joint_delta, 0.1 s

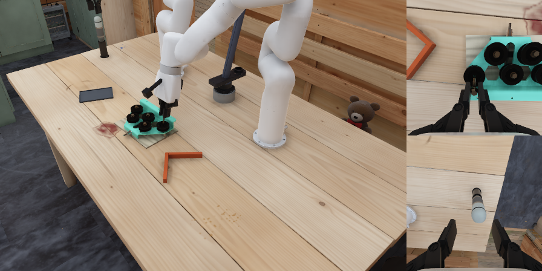R joints -4 -16 -56 119 -13 71 -60, 237 -725 269, 0 0 -100, 9 -100 0, 62. L joints 31 -7 17 149 -20 30 70, 346 55 106, 25 3 -97, 9 -100 -1, 13. Camera 890 962 810, -49 -61 -62, -78 62 0

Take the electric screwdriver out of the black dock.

L492515498499483485509487
